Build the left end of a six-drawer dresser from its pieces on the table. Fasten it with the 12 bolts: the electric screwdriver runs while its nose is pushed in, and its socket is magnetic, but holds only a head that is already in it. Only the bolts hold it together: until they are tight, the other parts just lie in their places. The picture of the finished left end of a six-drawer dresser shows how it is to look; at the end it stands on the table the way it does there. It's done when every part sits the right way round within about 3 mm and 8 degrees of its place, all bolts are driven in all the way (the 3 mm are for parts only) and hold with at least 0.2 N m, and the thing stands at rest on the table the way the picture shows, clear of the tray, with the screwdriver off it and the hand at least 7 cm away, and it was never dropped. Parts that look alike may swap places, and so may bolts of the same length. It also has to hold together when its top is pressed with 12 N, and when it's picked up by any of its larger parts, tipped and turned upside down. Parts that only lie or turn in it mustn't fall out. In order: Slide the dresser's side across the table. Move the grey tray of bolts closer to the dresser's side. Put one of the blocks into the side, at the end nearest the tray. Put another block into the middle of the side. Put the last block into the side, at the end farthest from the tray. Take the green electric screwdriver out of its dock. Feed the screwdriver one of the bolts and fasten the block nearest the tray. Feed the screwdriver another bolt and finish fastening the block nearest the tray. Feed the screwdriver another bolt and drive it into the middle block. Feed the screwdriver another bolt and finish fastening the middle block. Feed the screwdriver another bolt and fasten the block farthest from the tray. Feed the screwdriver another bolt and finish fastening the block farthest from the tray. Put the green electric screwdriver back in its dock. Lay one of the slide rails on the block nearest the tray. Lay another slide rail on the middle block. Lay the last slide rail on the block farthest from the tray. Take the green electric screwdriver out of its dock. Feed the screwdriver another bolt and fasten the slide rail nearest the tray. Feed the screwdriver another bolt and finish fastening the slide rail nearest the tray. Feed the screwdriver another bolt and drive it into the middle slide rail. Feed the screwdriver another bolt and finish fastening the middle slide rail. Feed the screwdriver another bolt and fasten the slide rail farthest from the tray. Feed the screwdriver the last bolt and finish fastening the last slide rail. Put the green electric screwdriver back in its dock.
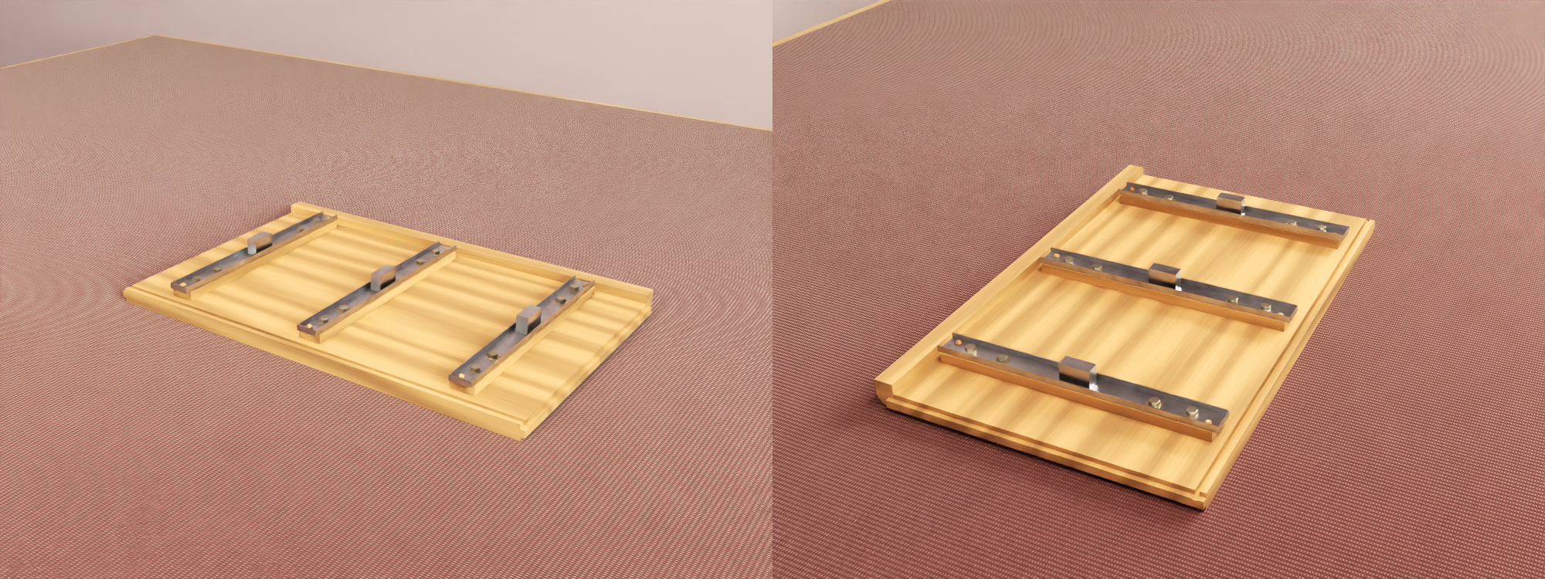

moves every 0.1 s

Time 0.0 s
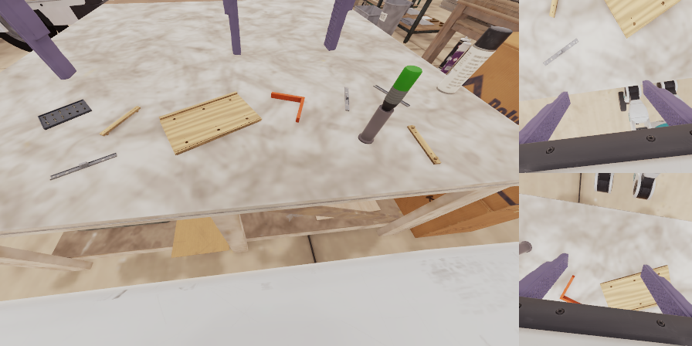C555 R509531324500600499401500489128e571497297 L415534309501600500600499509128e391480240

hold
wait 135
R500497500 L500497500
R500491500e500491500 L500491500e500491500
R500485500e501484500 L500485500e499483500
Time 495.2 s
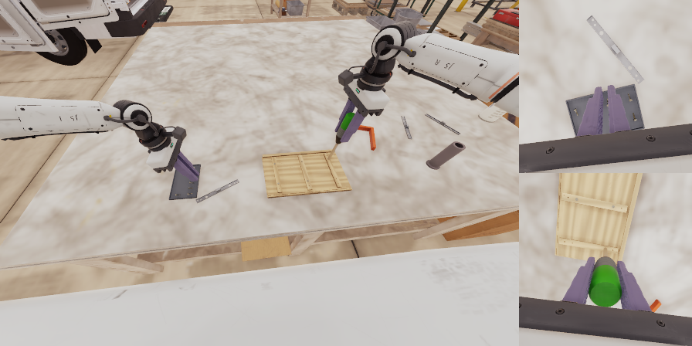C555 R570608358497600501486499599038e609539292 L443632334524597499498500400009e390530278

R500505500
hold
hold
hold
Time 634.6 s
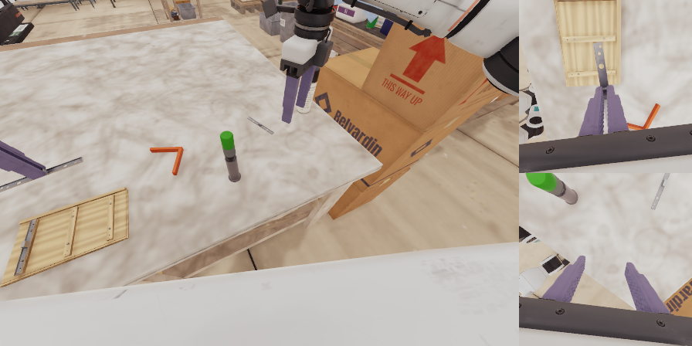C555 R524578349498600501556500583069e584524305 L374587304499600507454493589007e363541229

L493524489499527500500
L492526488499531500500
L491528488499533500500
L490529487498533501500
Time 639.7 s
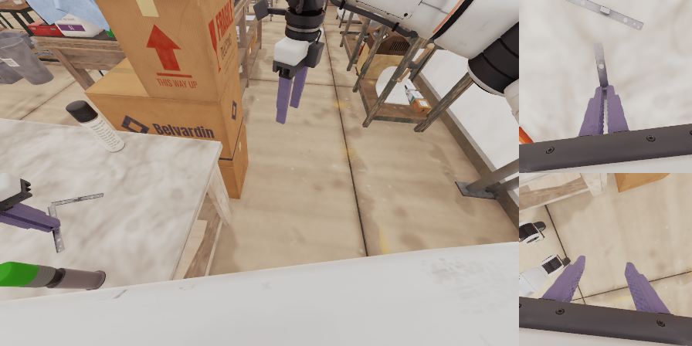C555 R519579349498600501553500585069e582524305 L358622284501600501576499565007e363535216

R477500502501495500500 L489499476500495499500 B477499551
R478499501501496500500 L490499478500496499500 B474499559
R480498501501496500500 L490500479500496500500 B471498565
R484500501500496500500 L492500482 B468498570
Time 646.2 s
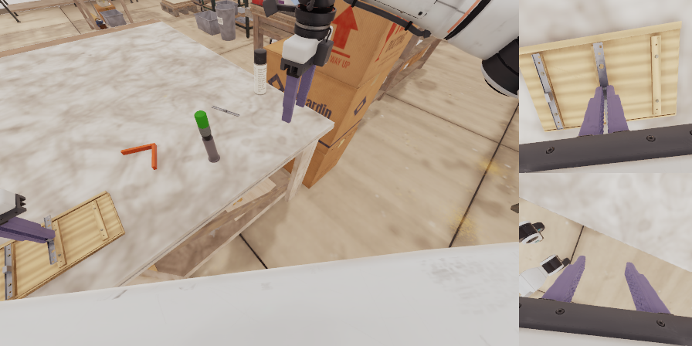C555 R524578349498600502556500583069e584524305 L351630279501600501577499563007e363534211

L497512496
L500507499
L500504499
hold
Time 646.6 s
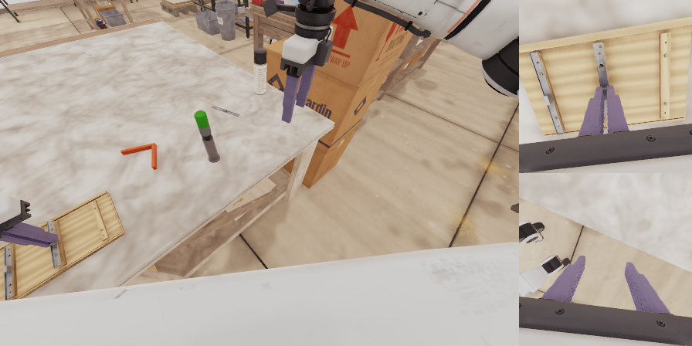C555 R524578349498600502556500583069e584524305 L350634278501600501577499563007e363534212

L500500500
hold
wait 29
L500501500
L500501501
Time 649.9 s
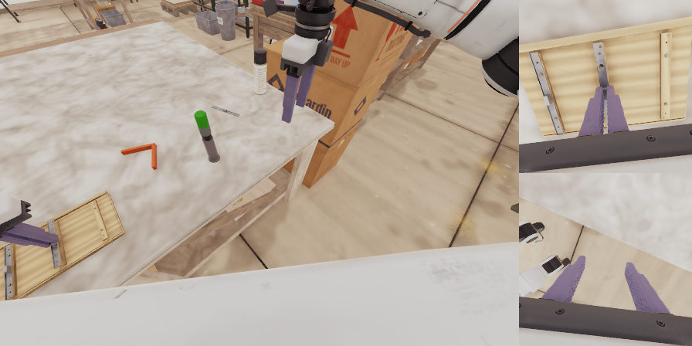C555 R524578349498600502556500583069e584524305 L350634278501600501577499563007e363535212

L501502501
L501502501
L500502500
L500502500
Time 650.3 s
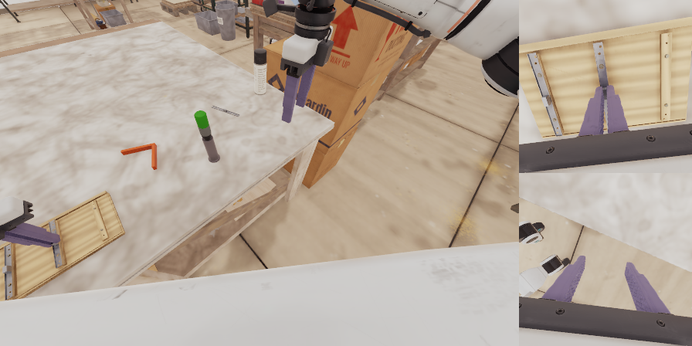C555 R524578349498600502556500583069e584524305 L351635278501600501577499563007e363535212

L500502500
L500502500
hold
hold
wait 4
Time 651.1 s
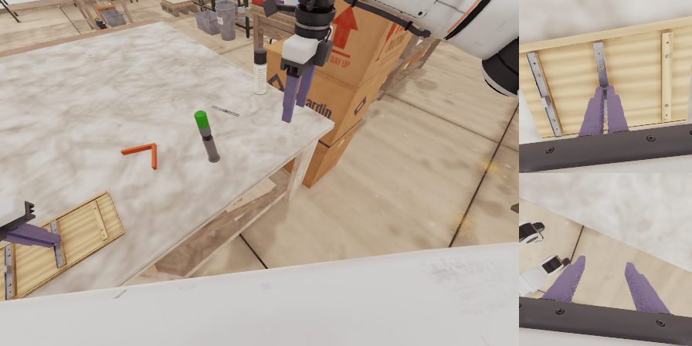C555 R524578349498600502556500583069e584524305 L351636278501600501577499563007e363535212

L499500502
L498501503
L497501503
L498501503
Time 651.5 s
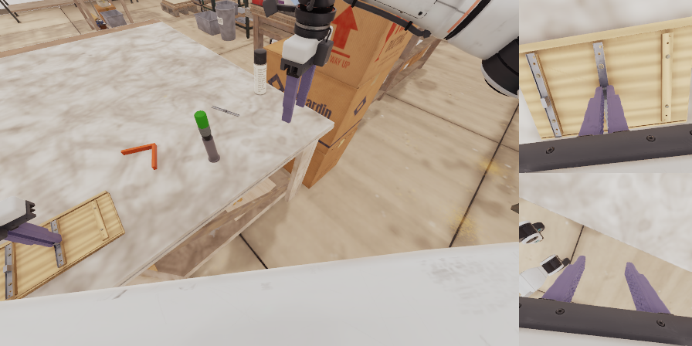C555 R524578349497600502556500583069e584524305 L350636279501600500577499563007e363536213

L499502500501499500500
L501502496
L502502495
L502502495
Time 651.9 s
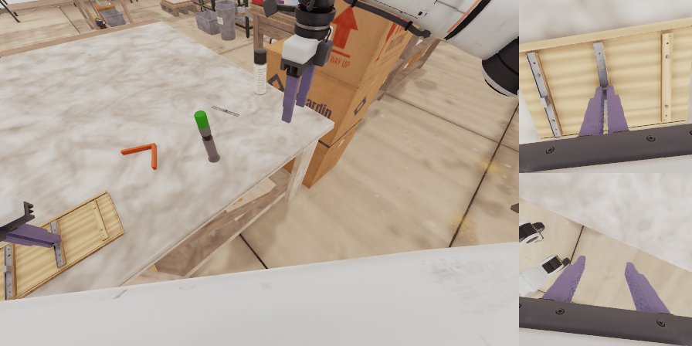C555 R524578349498600502556500583069e584524305 L350636278501600502577498564007e363535212

L502502498
L502502503
L502503505
hold
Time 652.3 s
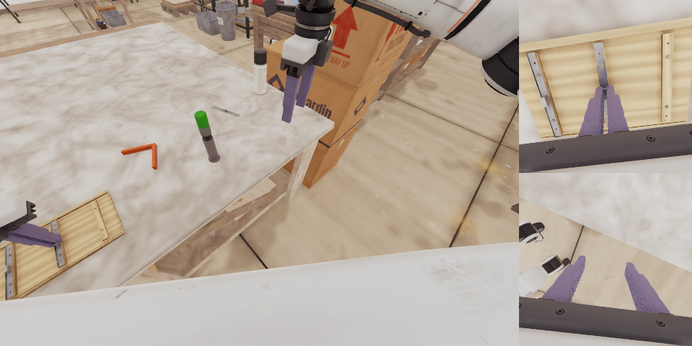C555 R524578349497600502556500583069e584524305 L350636279500600500577500564007e363536213

L500502502500501499500
L498502499
L497502497
hold
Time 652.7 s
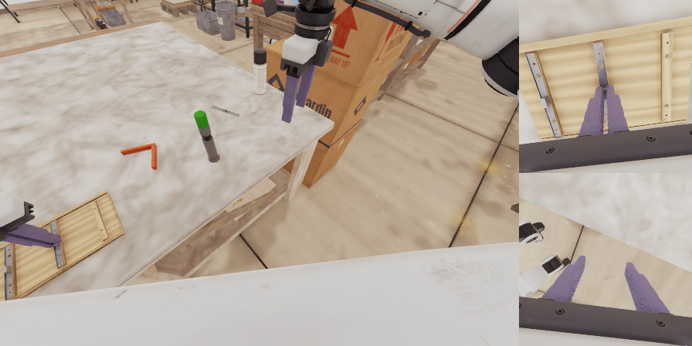C555 R524578349497600502556500583069e584524305 L350636278501600501577498563007e363535212

L500502499
L503503501
L505503502
hold
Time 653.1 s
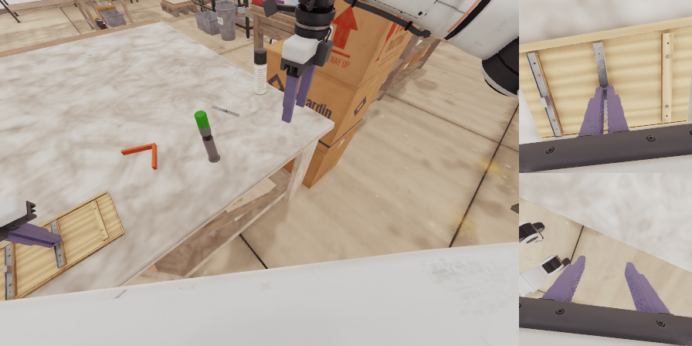C555 R524578349498600502556500583069e584524305 L351636278500600500577500564007e363536213

L502503501501500499500
L498503502501499499500
L496503502
hold
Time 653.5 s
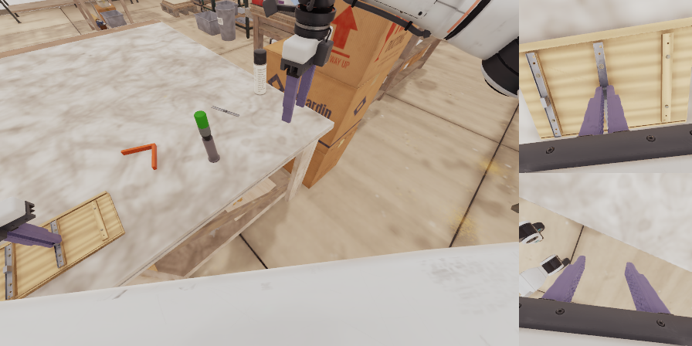C555 R524578349497600502556500583069e584524305 L350636279501600500577499564007e363536213

L498503500
L503503498
L504502497
L504503497500501500500
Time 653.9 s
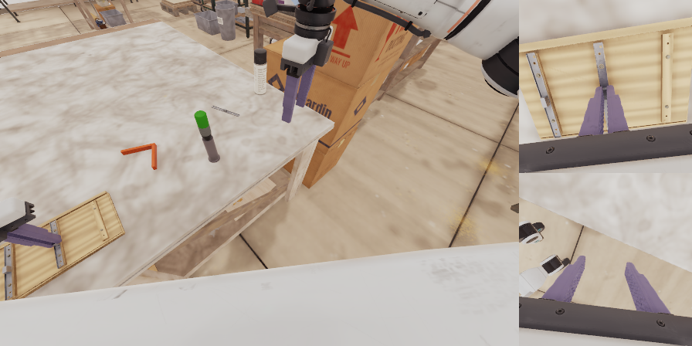C555 R524578349498600502556500583069e584524305 L351636278500600501577499564007e363535212

L502503500
L500503504
L499503505
hold
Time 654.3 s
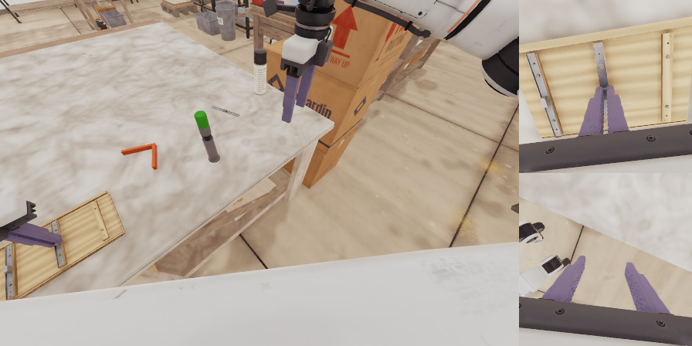C555 R524578349497600502556500583069e584524305 L350636279501600500577500564007e363536213

L499502503
L500502501
L500502500
hold
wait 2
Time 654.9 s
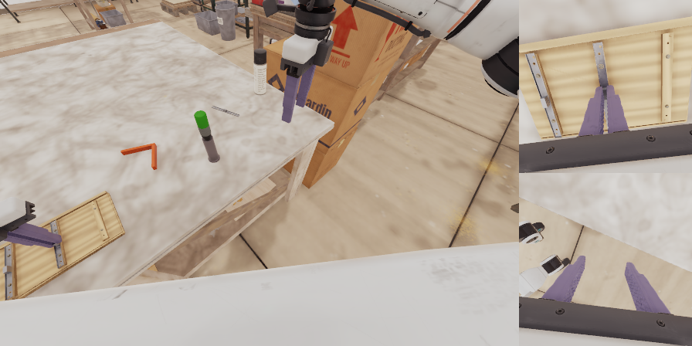C555 R524578349498600502556500583069e584524305 L351636278501600500577499564007e363536213

Le500493503
Re500500500
L500502500501500500515
hold
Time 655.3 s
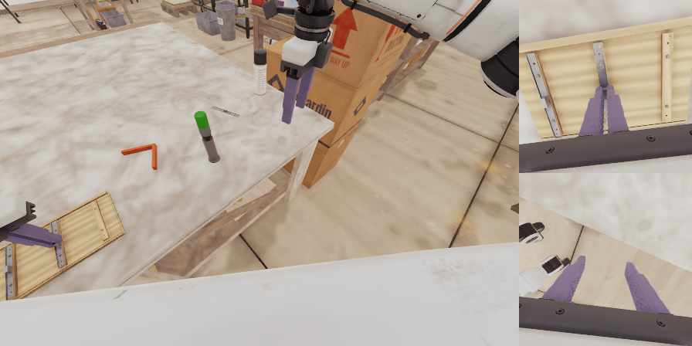C555 R524578349498600502556500583069e584525305 L350636278501600501577499564007e363535213

hold
hold
L500499501
L500496500
